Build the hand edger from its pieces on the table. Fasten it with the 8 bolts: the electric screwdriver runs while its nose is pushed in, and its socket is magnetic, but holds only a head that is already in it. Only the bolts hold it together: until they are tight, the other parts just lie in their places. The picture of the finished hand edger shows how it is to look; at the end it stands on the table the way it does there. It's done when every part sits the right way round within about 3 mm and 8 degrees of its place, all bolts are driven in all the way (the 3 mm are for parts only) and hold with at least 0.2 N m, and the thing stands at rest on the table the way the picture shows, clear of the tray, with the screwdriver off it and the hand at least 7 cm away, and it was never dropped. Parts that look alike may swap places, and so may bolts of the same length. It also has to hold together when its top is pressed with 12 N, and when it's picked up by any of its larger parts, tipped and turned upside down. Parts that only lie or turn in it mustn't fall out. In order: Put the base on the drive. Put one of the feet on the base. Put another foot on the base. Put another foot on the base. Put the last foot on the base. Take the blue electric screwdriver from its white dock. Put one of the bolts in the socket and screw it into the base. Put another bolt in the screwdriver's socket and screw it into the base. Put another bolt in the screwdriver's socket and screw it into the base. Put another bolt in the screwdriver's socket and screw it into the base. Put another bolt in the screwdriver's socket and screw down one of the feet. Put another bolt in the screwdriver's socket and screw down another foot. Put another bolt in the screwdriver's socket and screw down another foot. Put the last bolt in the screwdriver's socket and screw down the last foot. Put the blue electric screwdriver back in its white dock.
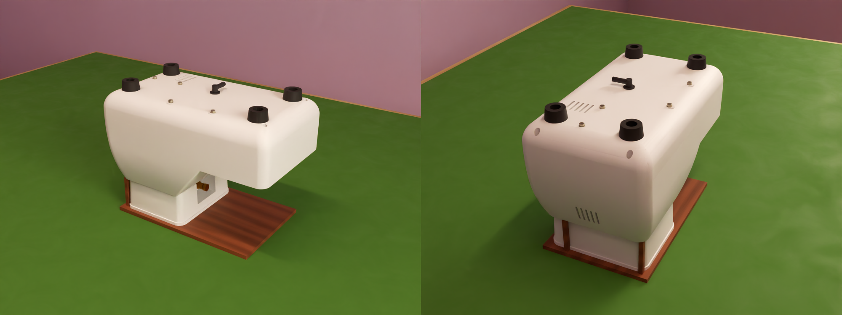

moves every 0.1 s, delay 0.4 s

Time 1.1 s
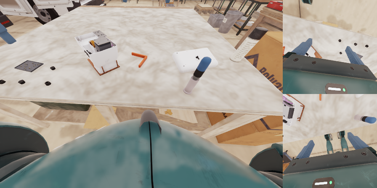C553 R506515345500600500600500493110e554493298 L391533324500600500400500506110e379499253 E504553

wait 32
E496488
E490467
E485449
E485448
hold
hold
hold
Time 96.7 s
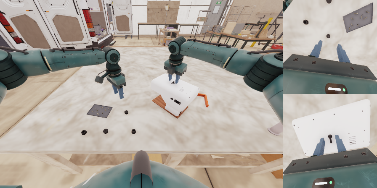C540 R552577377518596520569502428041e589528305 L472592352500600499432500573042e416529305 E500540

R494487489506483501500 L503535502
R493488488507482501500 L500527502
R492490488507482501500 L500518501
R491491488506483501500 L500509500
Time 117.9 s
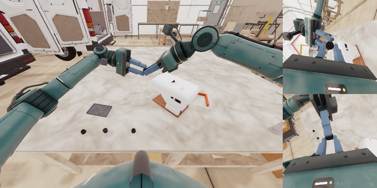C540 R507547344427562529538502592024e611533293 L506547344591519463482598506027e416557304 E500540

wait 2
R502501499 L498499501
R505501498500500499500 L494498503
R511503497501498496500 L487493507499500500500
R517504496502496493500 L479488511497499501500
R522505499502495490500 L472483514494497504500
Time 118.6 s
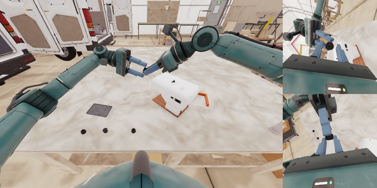C540 R507547344427562529538502592024e611533293 L506547344591519463482598506042e416557304 E500540

R524506503503493486500 L465479515491495506500e494487500
R523507509504492484500 L459477512489494506500
R521507514504492483500 L455480507488494507500
R518506517503492483500 L454486500487494507500
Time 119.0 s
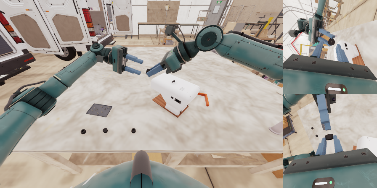C540 R513549343431566528535497594024e613532290 L499543348591519463480598502042e415553304 E500540

R518505519504492483500 L452493495487494508500
R516504521504492483500 L451504492487494508500
R515504523504492483500 L453513489487494508500
R513504523504492483500 L456523487487493508500
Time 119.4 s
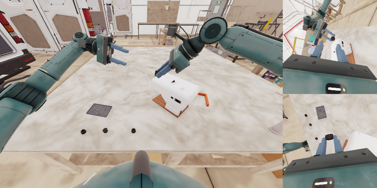C540 R522552347444579525522485597024e610529293 L481534352592523468471595485042e408548302 E500540

R513504523505492483500e481487510 L459529486488493509500e470506473
R512503524505492484500 L462535485488494509500
R512503524504493484500 L466538485488494509500
R511505525504493483500 L470541486487494509500
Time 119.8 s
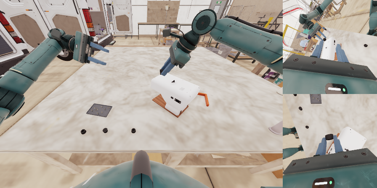C540 R529554356462590523505477597024e603526297 L461537348592527472463586464042e395549293 E500540

R510504525505492483500 L472543486487494509500
R510505525505492484500 L474545486488494509500
R510506526504492483500 L474547485488493510500e485503477
R509505527504492483500 L477548484487493511500
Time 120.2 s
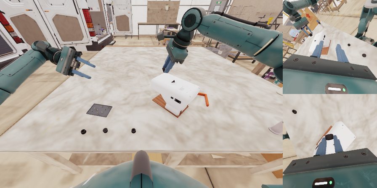C540 R534556367482595526487472595024e594522302 L445552341591535476458572445042e385553281 E500540

R508504526505492483500 L480547484487493511500
R509505525505492484500 L482547483487493511500
R508506524505491484500 L482547482487493511500
R507507524504492483500 L482546482487493511500
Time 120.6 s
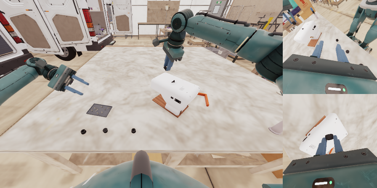C540 R538558377502595530469472591024e583520306 L434571335588543478455554429042e379555272 E500540

R507507525504492483500e475501505 L484544482488493512500
R507508525504492484500 L486544483488492512500
R508508523505492484500 L489543483488493512500
R506512521505492484500 L493539486489494510500
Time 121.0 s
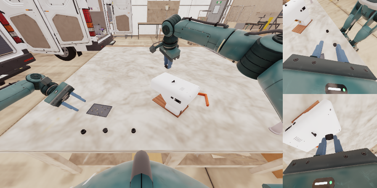C540 R542560388521590538451476584024e574521308 L427591327583552477457532416042e376556265 E500540

R505514520505491483500 L495534489491495508500
R504517516504492484500 L497525493495497505500
R503518512504493486500 L499515497498498503500
R502519508503494489500 L500507499
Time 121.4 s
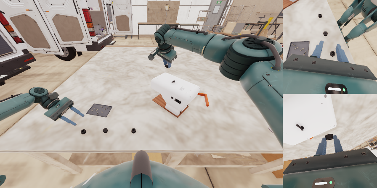C540 R545564398537580547437485576024e565523310 L421610320575561475463509408042e375558261 E500540

R501516505502496493500 L500503500
R501512502501498496500
R500507500
R500504500
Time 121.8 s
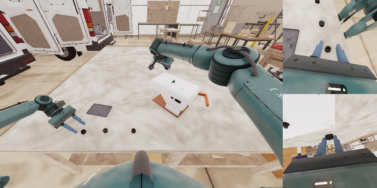C540 R547571405547568556426496568024e561529311 L420619318573564475467500406042e375560261 E500540

hold
R500500500
hold
hold
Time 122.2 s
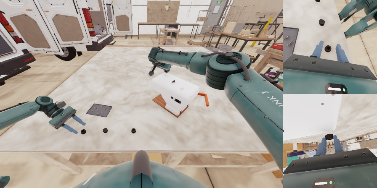C540 R547576405549565558424499565024e561531312 L420620318573564475467500406042e375560261 E500540

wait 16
R500502500
R500504499499500501500
R500505499
R500505500
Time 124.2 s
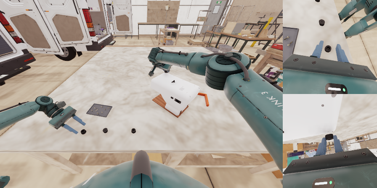C540 R547576405549565558425499566024e561531312 L420619318573564475467500406042e375560261 E500540

R500505500
R500503500
R500503500
R500503500
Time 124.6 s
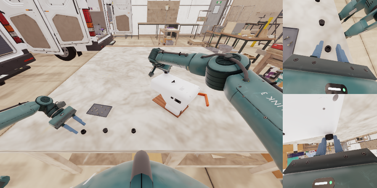C540 R547578405549566557425499566024e561532312 L420619318573564475467500406042e375560261 E500540

hold
hold
hold
hold
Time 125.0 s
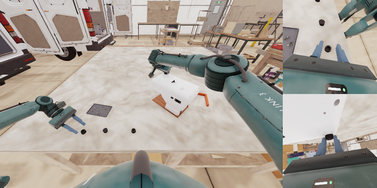C540 R547579405549566558425499566024e561532312 L420619318573564475467500406042e375560261 E500540

hold
hold
hold
hold
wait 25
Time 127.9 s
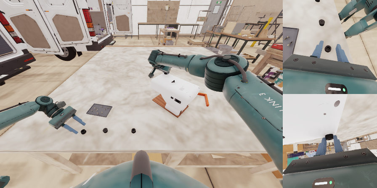C540 R547579405549566558425499566024e561532312 L420619318573564475467500406042e375560261 E500540

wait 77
R500501500500500500518
L500505500e500498503
L500510500
L500511500
L500511500
R500495500 L500511500
R501489500 L500510500
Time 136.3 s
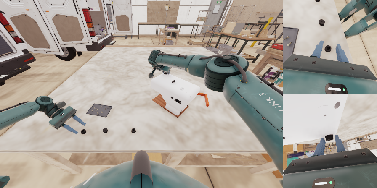C540 R547579405549566557424499566041e561532312 L420620318572564475467500406042e375559262 E500540

R501487500e499490499
R500489500 L500502500
R499494500
hold
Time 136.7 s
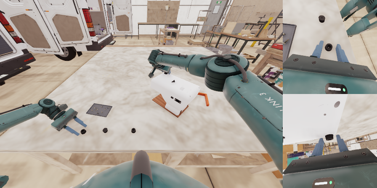C540 R547577405549566558425499566042e561531312 L420625318573564475467500406042e376561263 E500540

hold
L500500499499500500460
L500500499499500500460
L500500500500500500461
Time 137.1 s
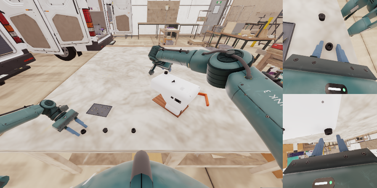C540 R547574405549566557425499566042e561529311 L420626318573564475467500406042e376561263 E500540

hold
hold
hold
hold
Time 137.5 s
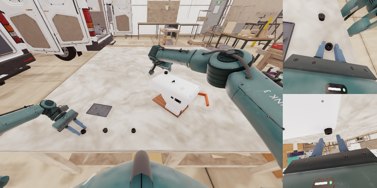C540 R547574405549566558425499566042e561529311 L420626317573564474467499406025e376561263 E500540

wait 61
R500498499 L501497500
R499495498499499500500 L501494500
R496489494497498501500 L503486502500499500500
R491484487495497502500 L506476505500497500500
R484482478493495503500 L514468510500495500500
R477485468492493504500 L522465514500494500500
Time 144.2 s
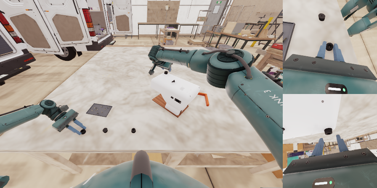C540 R547573405549566557424499566042e561528311 L421625317573564474467500406024e376561262 E500540

R473492462491493504500 L529466518500493500500
R471498458490493504500 L533468521500492500500
R470503456490493504500e509489496 L536470523500492499500
R470507455490492504500 L538471524500492499500
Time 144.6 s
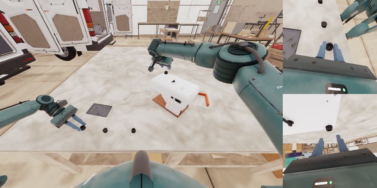C540 R542567398543572555421501561042e566521310 L425615320574564478472499404024e375557262 E500540

R470512455489492504500 L540474525500492500500
R471515457489493504500 L540477526500492500500
R471519458489493504500 L541478527501492500500e514497525
R472520459489492504500 L541480527501492500500
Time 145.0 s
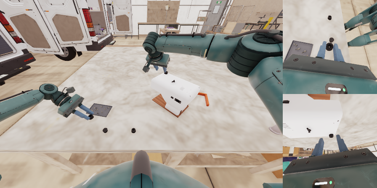C540 R529566380533581549414504551042e571517308 L439601330576564486483499401024e377556267 E500540

R473522458489492504500e498505502 L542480527500492500500
R474523459490493504500 L542480528500492500500
R475526460490493504500 L541481528501492500500
R476528460490492504500 L540483527501492499500
